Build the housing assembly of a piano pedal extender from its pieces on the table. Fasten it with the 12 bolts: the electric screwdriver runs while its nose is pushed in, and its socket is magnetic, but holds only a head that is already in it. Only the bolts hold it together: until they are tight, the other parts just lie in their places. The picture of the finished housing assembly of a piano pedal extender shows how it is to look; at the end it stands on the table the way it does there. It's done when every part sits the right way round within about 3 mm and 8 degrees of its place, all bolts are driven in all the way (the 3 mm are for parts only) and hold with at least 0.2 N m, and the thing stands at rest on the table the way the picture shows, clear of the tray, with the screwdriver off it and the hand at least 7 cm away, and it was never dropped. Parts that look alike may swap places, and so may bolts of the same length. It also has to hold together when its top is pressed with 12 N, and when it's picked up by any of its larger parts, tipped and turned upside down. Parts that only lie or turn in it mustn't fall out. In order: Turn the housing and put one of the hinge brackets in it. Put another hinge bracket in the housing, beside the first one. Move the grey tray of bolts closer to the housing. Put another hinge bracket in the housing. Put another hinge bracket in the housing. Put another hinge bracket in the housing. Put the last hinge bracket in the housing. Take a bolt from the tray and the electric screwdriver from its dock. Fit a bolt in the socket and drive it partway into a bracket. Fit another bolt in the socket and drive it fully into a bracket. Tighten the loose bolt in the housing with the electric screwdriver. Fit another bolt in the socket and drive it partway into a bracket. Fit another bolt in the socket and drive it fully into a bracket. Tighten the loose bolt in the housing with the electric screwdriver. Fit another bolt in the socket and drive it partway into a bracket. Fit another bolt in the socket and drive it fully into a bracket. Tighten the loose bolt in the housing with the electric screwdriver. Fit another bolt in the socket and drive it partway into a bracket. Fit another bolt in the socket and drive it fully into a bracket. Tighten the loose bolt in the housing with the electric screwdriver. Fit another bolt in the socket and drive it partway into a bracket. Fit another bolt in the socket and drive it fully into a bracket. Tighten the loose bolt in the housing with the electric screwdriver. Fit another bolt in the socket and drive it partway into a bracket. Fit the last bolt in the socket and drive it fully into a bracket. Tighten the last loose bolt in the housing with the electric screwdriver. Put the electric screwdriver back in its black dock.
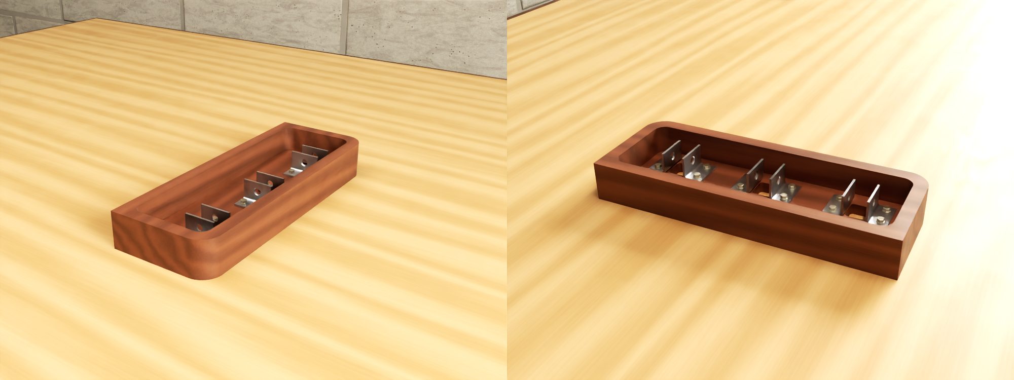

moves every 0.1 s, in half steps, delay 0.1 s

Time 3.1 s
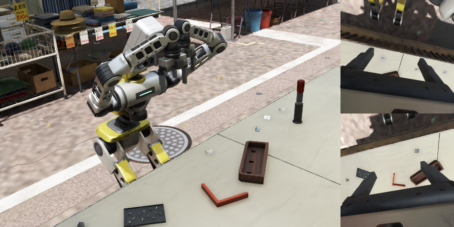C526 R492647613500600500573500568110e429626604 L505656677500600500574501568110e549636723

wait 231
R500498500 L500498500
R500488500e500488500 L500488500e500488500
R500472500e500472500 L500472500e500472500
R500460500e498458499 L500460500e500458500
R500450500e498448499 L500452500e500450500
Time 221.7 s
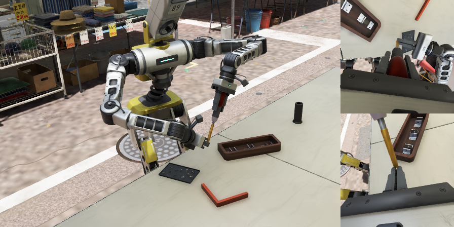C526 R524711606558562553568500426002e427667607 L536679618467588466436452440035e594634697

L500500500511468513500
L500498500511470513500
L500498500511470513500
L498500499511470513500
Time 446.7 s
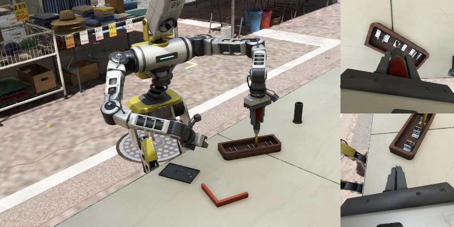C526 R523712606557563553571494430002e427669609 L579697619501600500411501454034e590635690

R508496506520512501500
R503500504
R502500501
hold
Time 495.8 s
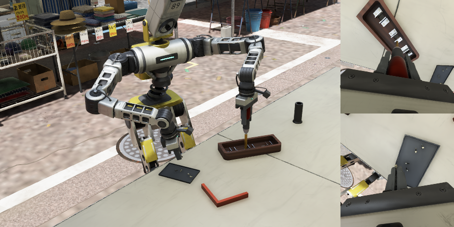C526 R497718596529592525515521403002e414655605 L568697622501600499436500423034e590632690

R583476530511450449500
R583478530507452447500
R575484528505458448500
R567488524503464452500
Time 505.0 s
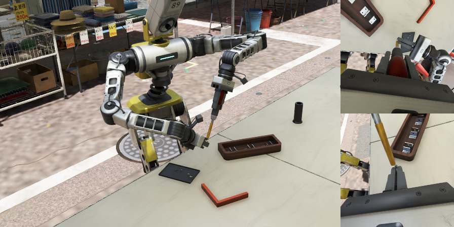C526 R523712606557563552568500426002e427668608 L535677619468588466443453432034e594629698

L505504496
L505504496
R500498500
L498502499
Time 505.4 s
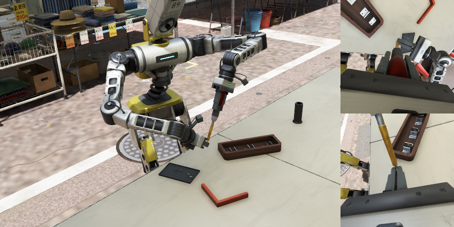C526 R523712606557563552568500426002e427668608 L536678618468588466443453432034e594629697

L497506496
hold
L500502500
hold
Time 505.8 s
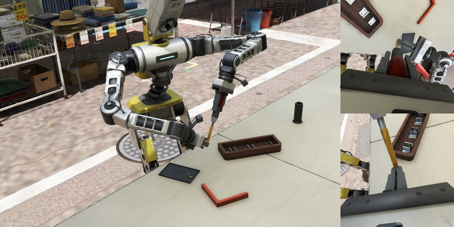C526 R523712606557563552567500426002e427668608 L535679618468588466443453432034e593630697

hold
hold
hold
hold
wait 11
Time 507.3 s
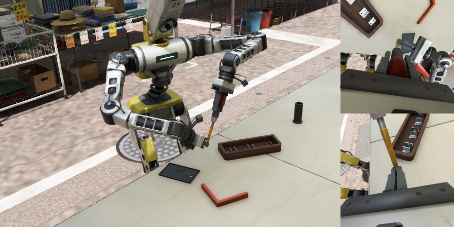C526 R523712606557564552568500426002e427668608 L535679618468588466443453432034e593630697

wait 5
R499500502500500500512
hold
hold
hold
hold
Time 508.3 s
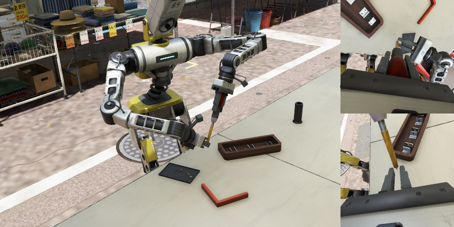C526 R523712606557564552568500426014e427668608 L535679618468588466443453432034e593630697

hold
R500500500
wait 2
R498498499 L500496500
R497496496 L502494501
R491490491 L504490505
R485486485503504504500 L511486506503500499500
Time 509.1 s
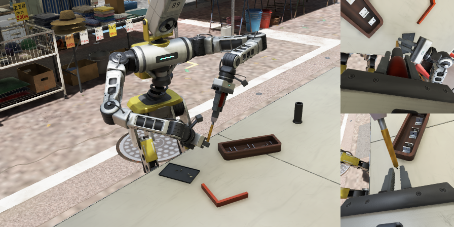C526 R523711605557564552568500426014e426667608 L536679618468588466443453432034e594629697

R480486483507512513500 L522484505505500496500
R477490483513522523500 L536486501509500491500
R475496487518534534500 L550494499515500485500
R476504490524544544497 L559502499518500482500
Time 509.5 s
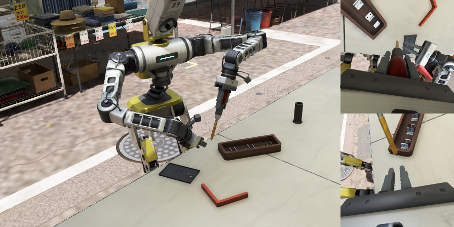C526 R518709602555567550557513419014e423663606 L542676619472592471441460430034e593627697

R476508490527552548507 L564508499519500481500
R477510492526558550500 L564514498520500479500
R475512491524560549500 L564522498520500479500
R476512490522562548500 L563528497519500481500
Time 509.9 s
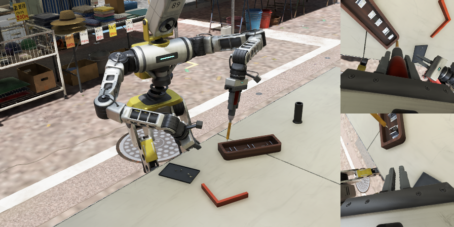C526 R513710600549576544518541410011e421659605 L554678618485597484437478426034e591626694

R477512492521564547500 L556532496518500482500
R475512491520566544500 L545532496515500485500
R475512491518568543500e497470494 L530532498510500489500
R476512490516570542500 L518532500505500494500e494508490
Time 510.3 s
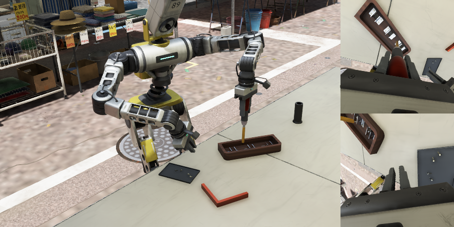C526 R508713598540585535459550424011e420654604 L566685617498600497435497424034e588627688

R478512491514570539500 L509530500
R475514491512572538500 L503522499
R475518491511574535500 L500516500
R478516491507574533500 L500508500
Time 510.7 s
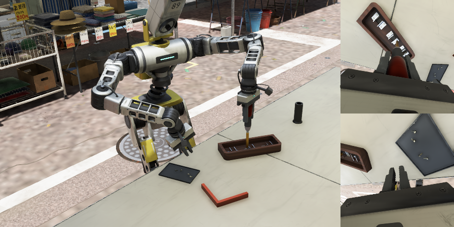C526 R503716596529592526414537464011e420648603 L569692617501600500435500424034e587629687

R478516491504576531500
R476516490502576530500
R474518489501578528500
R474516489499578524500
